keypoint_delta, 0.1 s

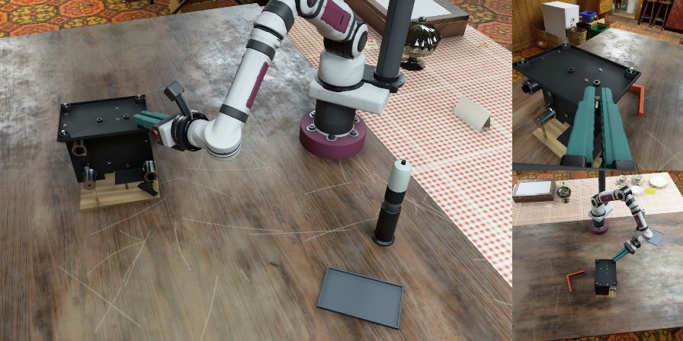R -221 577 814, -70 28 65, 68 1 73, 6. Camera 795, 1 66 75, 100 -1 0

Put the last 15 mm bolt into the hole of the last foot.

R501502500503499504495499496
